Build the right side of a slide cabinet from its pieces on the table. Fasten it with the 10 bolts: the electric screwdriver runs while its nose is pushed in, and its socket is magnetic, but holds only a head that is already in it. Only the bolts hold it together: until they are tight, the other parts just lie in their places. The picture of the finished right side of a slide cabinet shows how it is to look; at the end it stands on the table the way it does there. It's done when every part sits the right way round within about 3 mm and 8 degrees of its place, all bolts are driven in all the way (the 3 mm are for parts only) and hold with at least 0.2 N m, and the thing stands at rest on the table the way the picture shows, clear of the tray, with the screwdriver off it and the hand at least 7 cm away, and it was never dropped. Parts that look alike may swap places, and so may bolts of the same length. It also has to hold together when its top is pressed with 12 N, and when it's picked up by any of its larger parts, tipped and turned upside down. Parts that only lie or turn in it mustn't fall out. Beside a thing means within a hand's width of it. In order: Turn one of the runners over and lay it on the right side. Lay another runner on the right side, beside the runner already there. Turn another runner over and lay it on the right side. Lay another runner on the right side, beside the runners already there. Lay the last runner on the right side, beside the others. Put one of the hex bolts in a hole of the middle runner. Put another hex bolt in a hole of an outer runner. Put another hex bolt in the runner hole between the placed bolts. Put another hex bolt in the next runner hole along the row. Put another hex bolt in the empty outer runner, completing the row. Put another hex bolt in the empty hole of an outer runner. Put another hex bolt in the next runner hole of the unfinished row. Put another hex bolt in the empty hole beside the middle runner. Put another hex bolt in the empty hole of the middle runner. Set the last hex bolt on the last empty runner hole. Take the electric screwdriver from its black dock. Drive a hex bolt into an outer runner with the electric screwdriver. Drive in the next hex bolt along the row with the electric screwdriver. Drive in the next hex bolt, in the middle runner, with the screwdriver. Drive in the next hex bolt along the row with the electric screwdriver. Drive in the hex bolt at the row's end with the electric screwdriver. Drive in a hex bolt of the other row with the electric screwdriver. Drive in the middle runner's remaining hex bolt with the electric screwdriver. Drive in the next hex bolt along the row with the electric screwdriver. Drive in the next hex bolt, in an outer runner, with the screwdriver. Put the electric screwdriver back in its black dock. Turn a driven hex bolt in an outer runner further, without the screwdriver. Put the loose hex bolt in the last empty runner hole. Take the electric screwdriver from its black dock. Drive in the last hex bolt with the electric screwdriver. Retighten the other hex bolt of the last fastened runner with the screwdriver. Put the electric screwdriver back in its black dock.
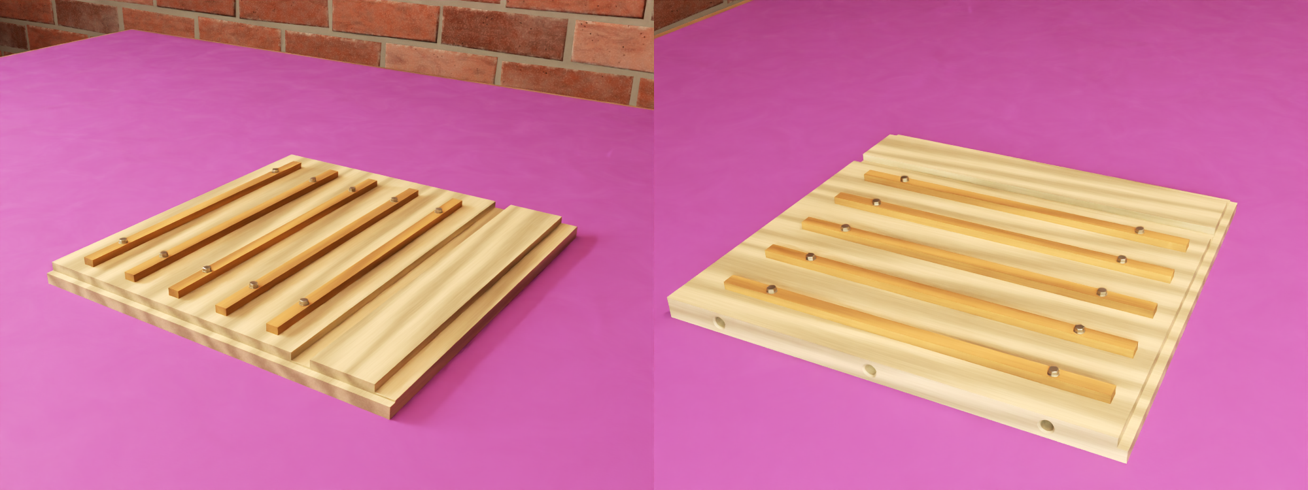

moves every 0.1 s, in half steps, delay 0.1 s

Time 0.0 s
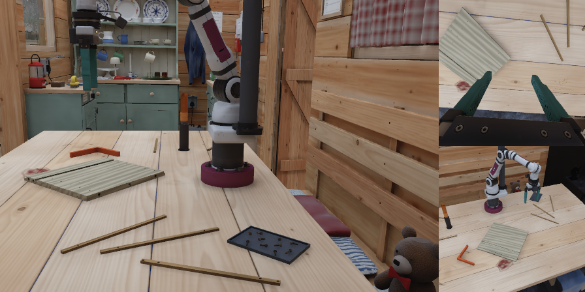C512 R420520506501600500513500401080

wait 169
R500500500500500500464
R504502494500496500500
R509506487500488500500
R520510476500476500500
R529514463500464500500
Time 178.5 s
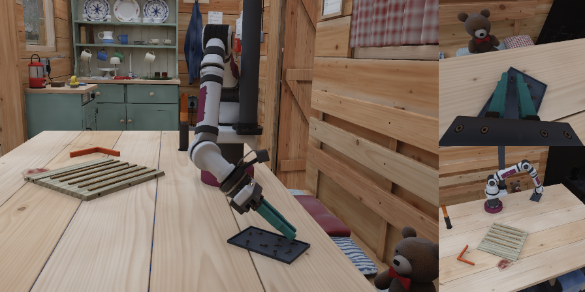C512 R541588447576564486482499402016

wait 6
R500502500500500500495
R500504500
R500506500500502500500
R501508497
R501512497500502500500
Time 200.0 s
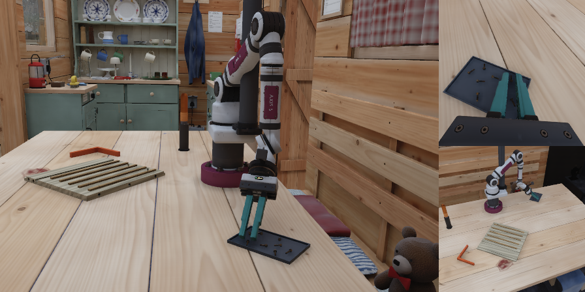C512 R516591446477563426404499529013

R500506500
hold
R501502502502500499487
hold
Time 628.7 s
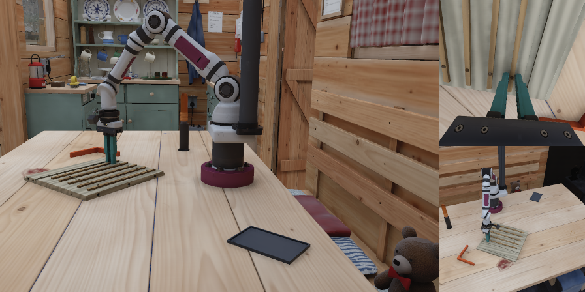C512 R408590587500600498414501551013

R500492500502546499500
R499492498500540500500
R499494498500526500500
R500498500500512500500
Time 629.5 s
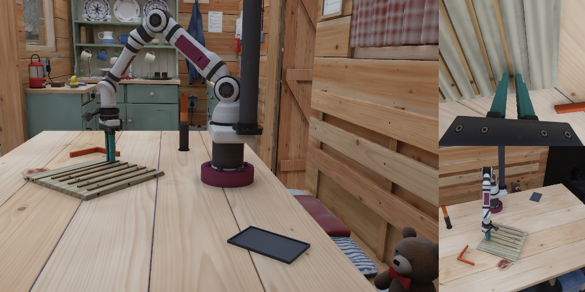C512 R408589587500600499435500576013

hold
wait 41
R500500500500498500500
R500502500500494500500
hold
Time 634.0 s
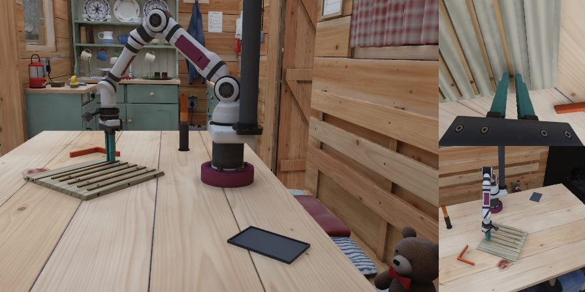C512 R408589587500600499434500575013

hold
hold
R500500500500500500487
hold
hold
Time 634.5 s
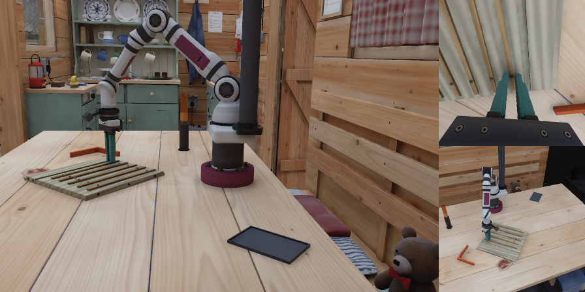C512 R408589587500600499432500574013

hold
hold
hold
hold
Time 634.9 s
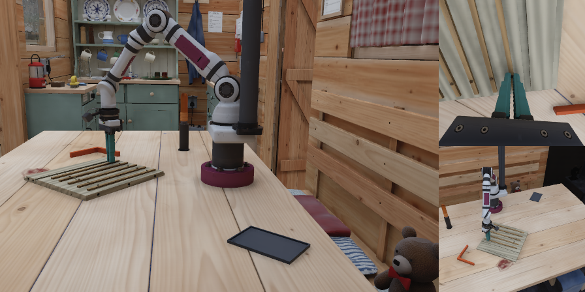C512 R408589587500600499432501574005

hold
hold
hold
hold
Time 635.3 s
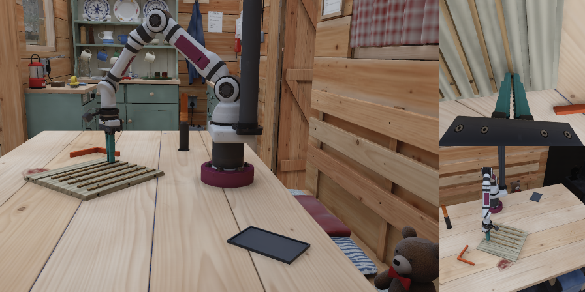C512 R408589587500600499433501574005

hold
R498502501
R498506501
R498508501
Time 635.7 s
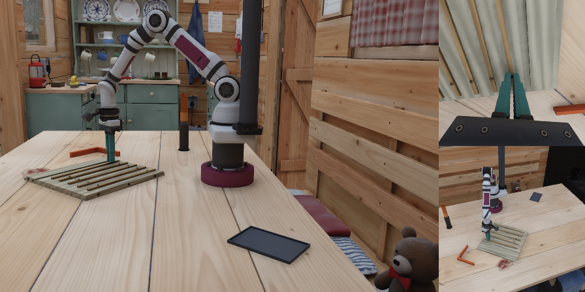C512 R408589587500600499433501574005

R498512501
R498514501
R498516501501498502500
R498518501501494502500
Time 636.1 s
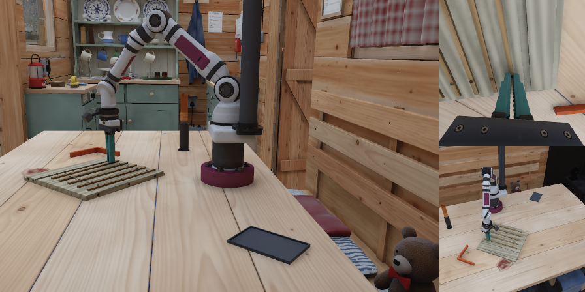C512 R408589587500600499433501574005

R500518500501488502500
R498518501500486500500
R498518501500484500500
R498518501500484500500
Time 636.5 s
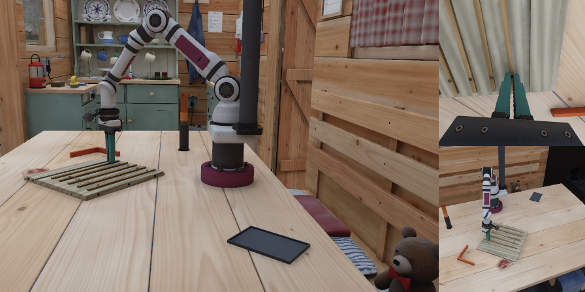C512 R408589587500600499426501568005

R499518503501484502500
R499518503501484502500
R499518503500484500500
R498518501500484500500
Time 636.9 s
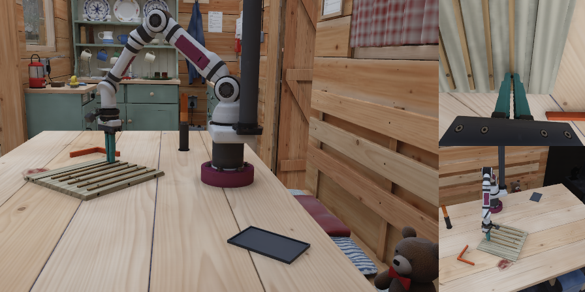C512 R408589587500600499421500561005

R498518501501484502500
R499518503501482502500
R499518503500482500500
R499518503500484500500
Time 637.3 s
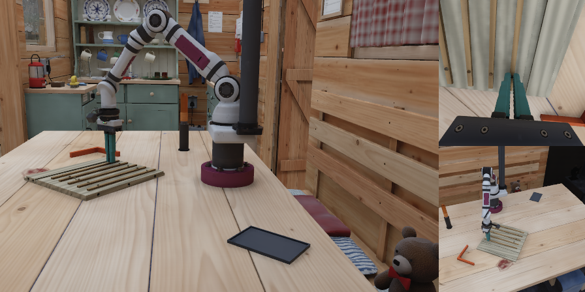C512 R408589587500600499415501552005

R498518501503484501500
R500518500503484501500
R500518500500484500500
R500518500500488500500
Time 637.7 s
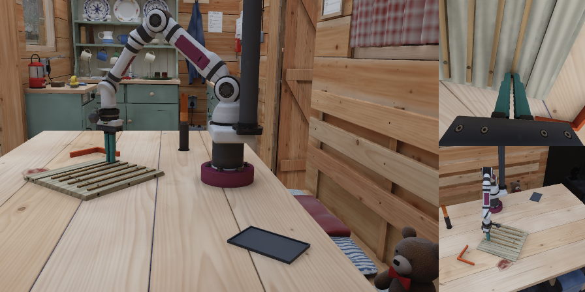C512 R408589587500600499410500543005

hold
hold
hold
hold
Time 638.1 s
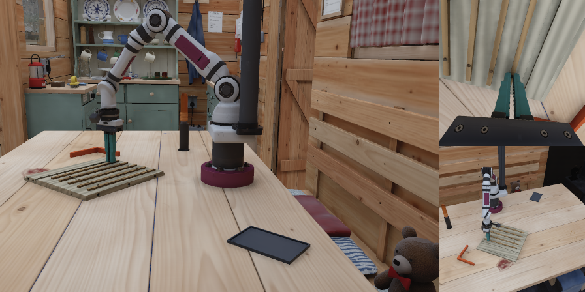C512 R408589587500600499408500540005

R500518500500500500514
R500518500500500500508
hold
hold
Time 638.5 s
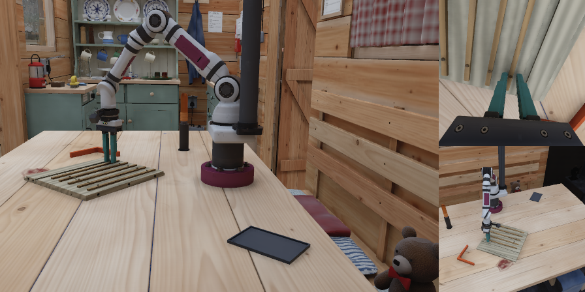C512 R408590587500600499408500540014

R500506500
hold
R500504500500504500500
R500502500500514500500
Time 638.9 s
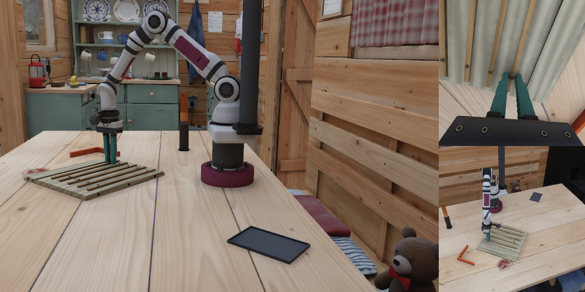C512 R408591587500600499409500541013

R500498500500528500500
R503492501500542500500
R500488500500544500500
R500490500500536500500
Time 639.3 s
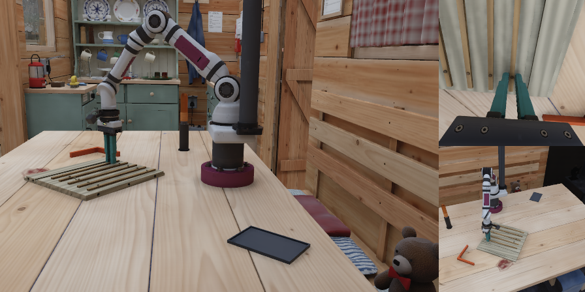C512 R408590587500600499420500560013

R500494500500522500500
R500496500500510500500
R500498500
hold
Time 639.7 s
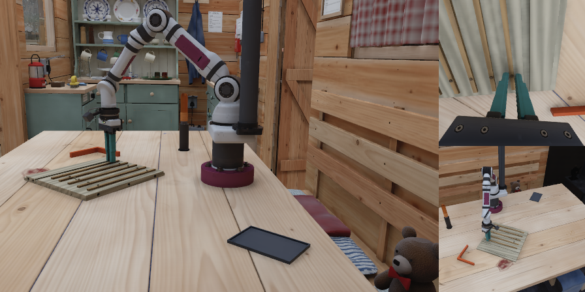C512 R408588587500600499429500570013

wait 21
R500500500500502500500
hold
R500502500500502500500
R500502500500500500487
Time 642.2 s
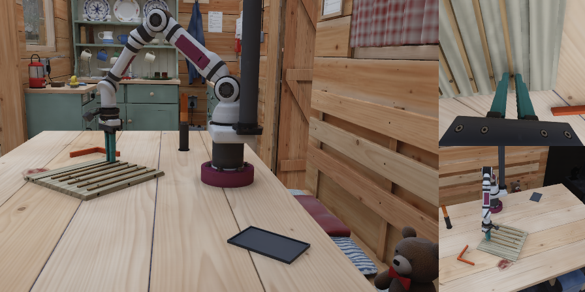C512 R408588587500600499429500571013

R500500500500500500500
hold
hold
hold
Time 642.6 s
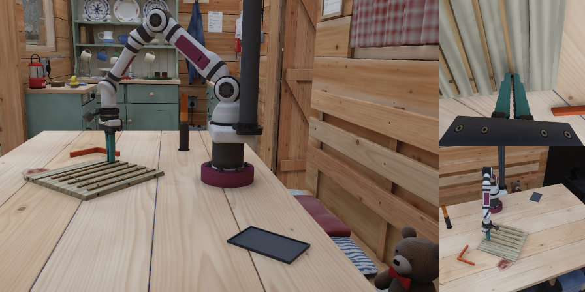C512 R408589587500600499430500571005

hold
hold
hold
hold
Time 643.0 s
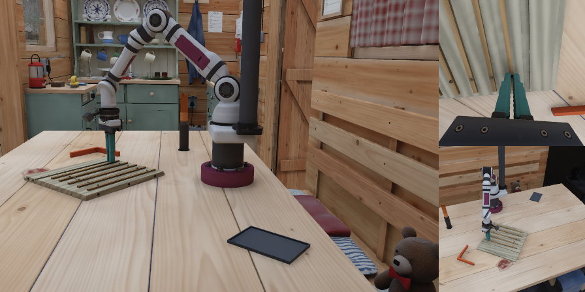C512 R408589587500600499430500571005

hold
R500500500
R500504500
R500506500
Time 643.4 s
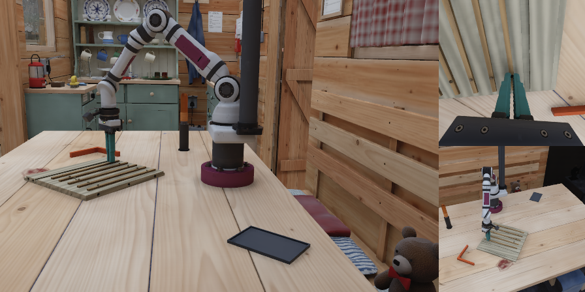C512 R408589587500600499430500571005

R500510500
R500512500
R500514500
R500516500500498500500
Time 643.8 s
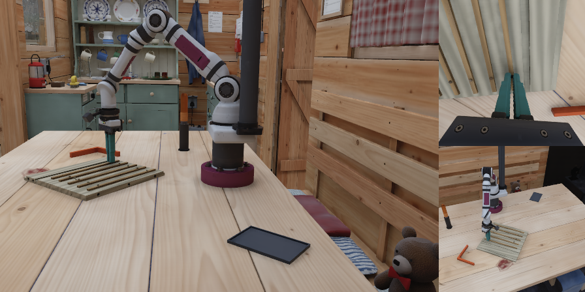C512 R408589587500600499430500571005

R500516500500492500500
R500516500500488500500
R500516500500486500500
R502516499500484500500
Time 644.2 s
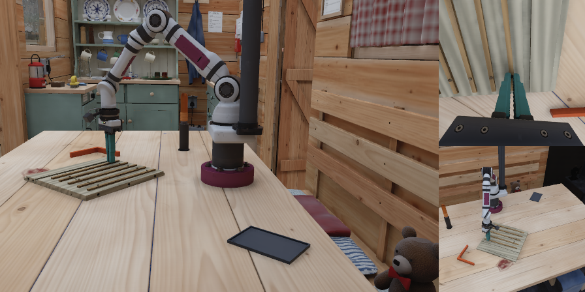C512 R408589587500600499427500568005

R502518499500484500500
R502518499500484500500
R500518500500484500500
R500518500500484500500
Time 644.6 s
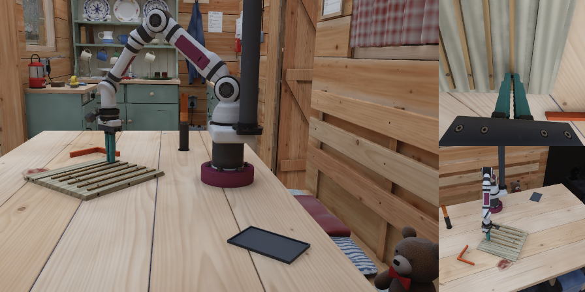C512 R408589587500600499420500560005

R500518500500484500500
R500518500500484500500
R500518500500484500500
R500518500500484500500
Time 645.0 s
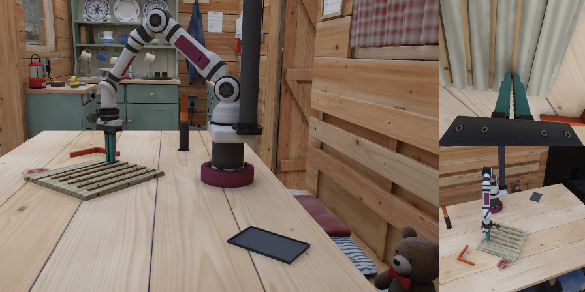C512 R408589587500600499414500552005

R500518500500484500500
R500518500500482500500
R500518500500482500500
R500518500500486500500
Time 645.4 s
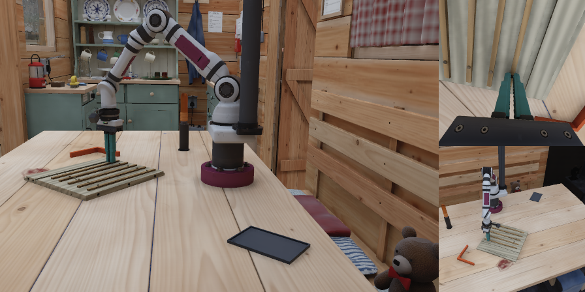C512 R408589587500600499409500542005

hold
hold
hold
R500518500500498500500
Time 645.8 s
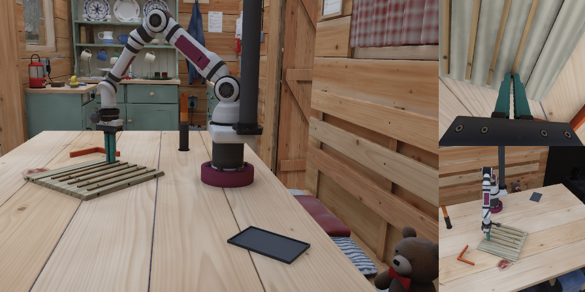C512 R408589587500600499407500537005

hold
R500518500500498500514
R500518500500498500508
hold
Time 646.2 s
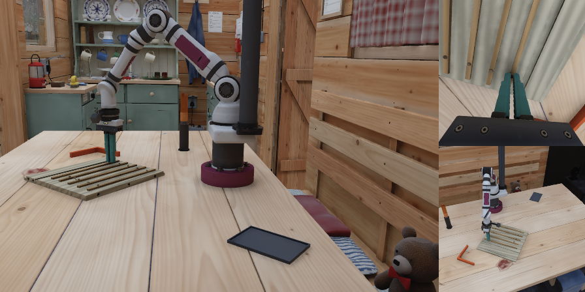C512 R408589587500600499407500537009

hold
R502516499500502500500
R502514499500510500500
R502510499500520500500
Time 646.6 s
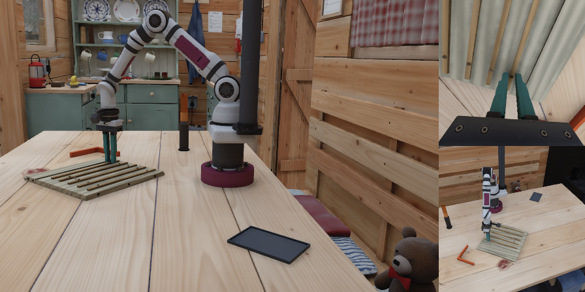C512 R408589587500600499407500537014

R502506499498532501500
R502502499498544501500
R502500499500542500500
R500494500500532500500
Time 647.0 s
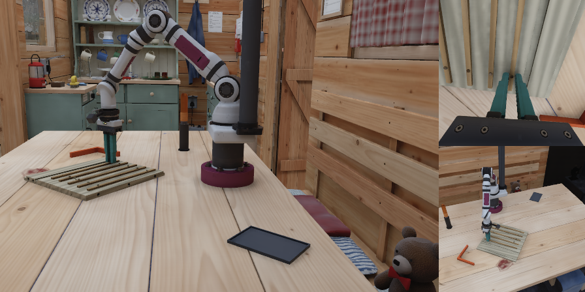C512 R408590587500600499417501556013

R500494500500518500500
hold
hold
hold
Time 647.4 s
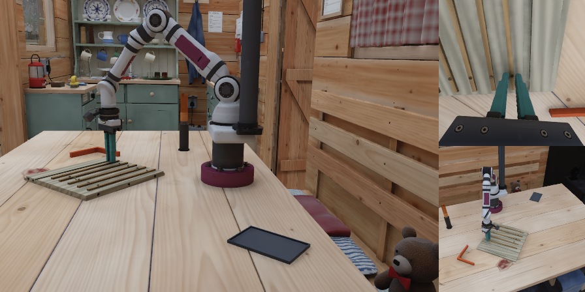C512 R408589587500600499426501568013

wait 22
R498500501500502500500
hold
R500502500
R500502500500500500487
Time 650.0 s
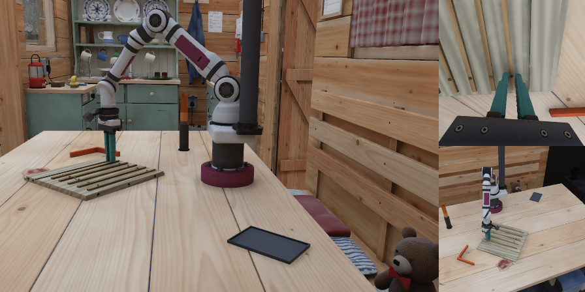C512 R408589587500600499427501568013

hold
hold
hold
hold
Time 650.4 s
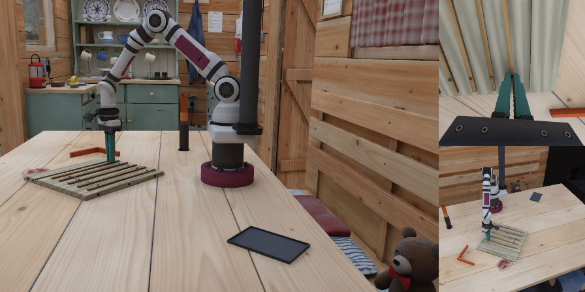C512 R408589587500600499427501568005

hold
hold
hold
hold
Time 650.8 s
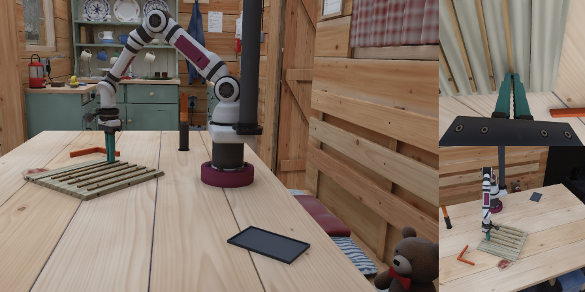C512 R408589587500600499427501568005

R500500500501500502500
hold
hold
hold
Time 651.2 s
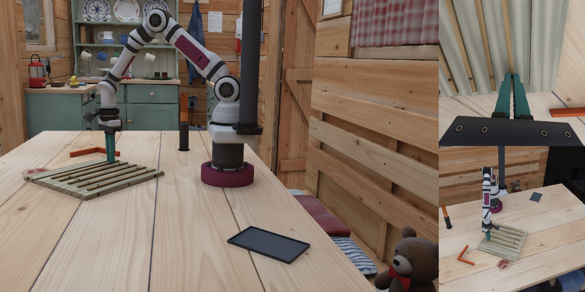C512 R408589587500600500427500568005

hold
R500502500
R500506500
R500510500
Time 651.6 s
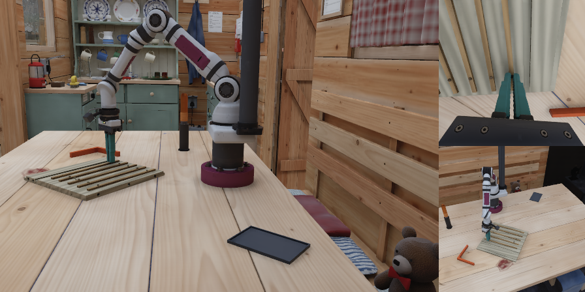C512 R408589587500600499427500568005

R500512500
R500516500
R500518500500498500500
R500518500500494500500
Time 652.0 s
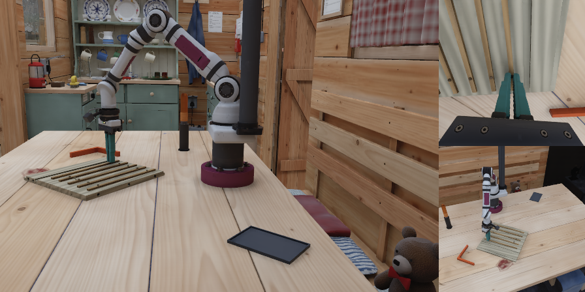C512 R408589587500600499427500568005

R498518501500488500500
R500518500500484500500
R500518500500484500500
R500516500500484500500
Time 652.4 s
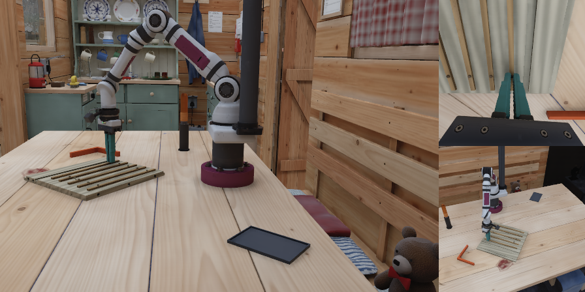C512 R408589587500600499422500562005

R501516502500484500500
R501516502500484500500
R501516502500484500500
R501516502500484500500
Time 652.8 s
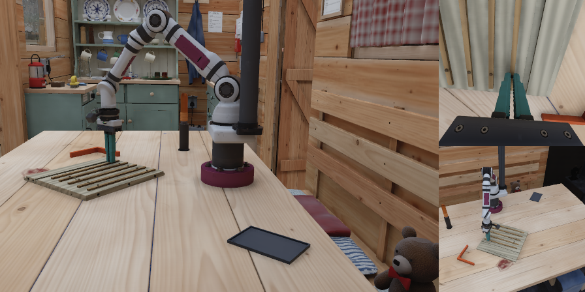C512 R408589587500600499416500554005

R501518502500484500500
R501518502500484500500
R501518502500484500500
R500518500502484499500
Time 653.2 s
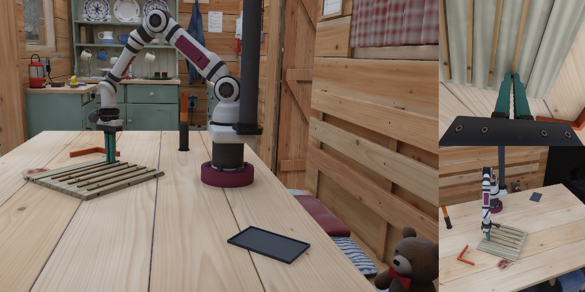C512 R408589587500600498411500545005

R501518502502484499500
R500518500500484500500
R500518500500486500500
R500518500500490500500
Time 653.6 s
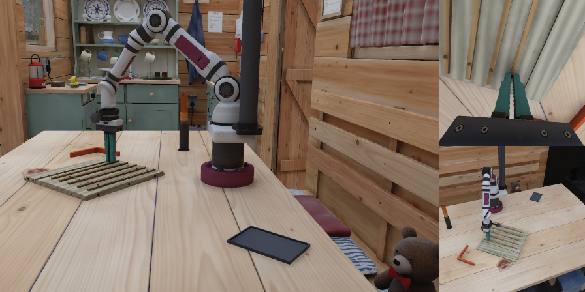C512 R408589587500600499407500536005

hold
hold
hold
R500518500500500500514
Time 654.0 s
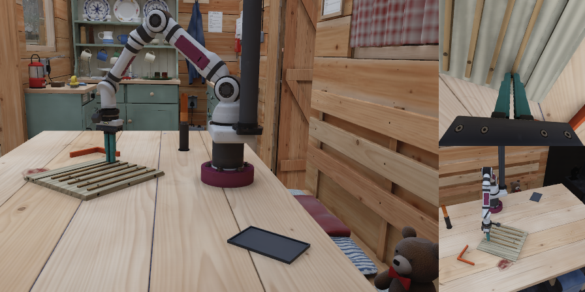C512 R408589587500600499406501533005

R500518500500500500508
hold
hold
hold
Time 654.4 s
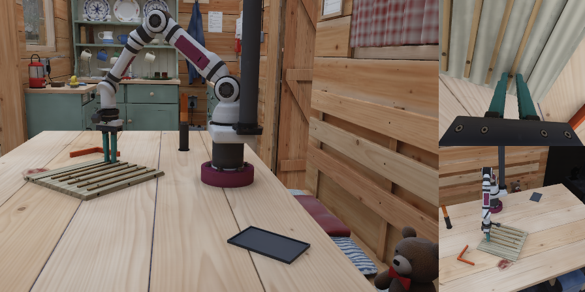C512 R408589587500600499406501533014

hold
hold
R500504500501506502500
R500500500501518502500
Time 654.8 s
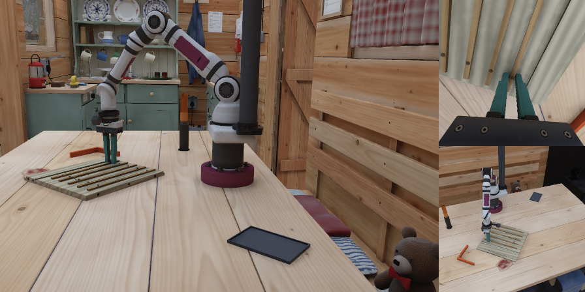C512 R408591587500600499406501533014

R500496500500532500500
R500492500500544500500
R500490500500544500500
R500492500500536500500
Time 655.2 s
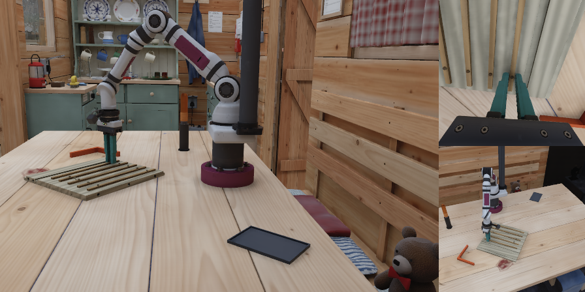C512 R408590587500600499417500555013

R500494500500522500500
hold
hold
hold
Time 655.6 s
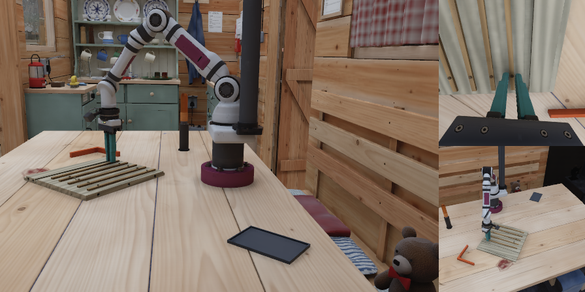C512 R408589587500600499425500566013

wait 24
R500500500500500500487
hold
hold
hold
hold
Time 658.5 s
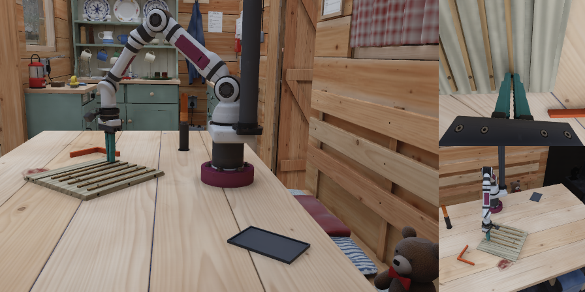C512 R408589587500600499425500566005

hold
hold
hold
hold
